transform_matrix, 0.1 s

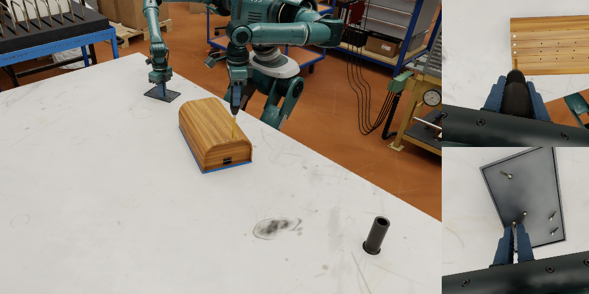R 431 -197 785, 0 1 -100, -96 -27 0, 7. L 517 357 1028, 0 0 -100, -60 -80 0, 31. Base. Camera 1225 1058 1586, -54 -59 -60, -74 67 1
right matrix: 0.268 -0.963 0.000 0.431 -0.963 -0.268 0.009 -0.197 -0.008 -0.002 -1.000 0.785; gripper: 0.007
left matrix: 0.802 -0.597 0.001 0.517 -0.597 -0.802 0.001 0.357 0.000 -0.001 -1.000 1.028; gripper: 0.031
base: 0.000 0.000 0.000

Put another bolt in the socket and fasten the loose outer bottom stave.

right gripper: 0.017
left matrix: 0.802 -0.597 0.000 0.517 -0.597 -0.802 -0.001 0.357 0.000 0.001 -1.000 1.031; gripper: 0.000
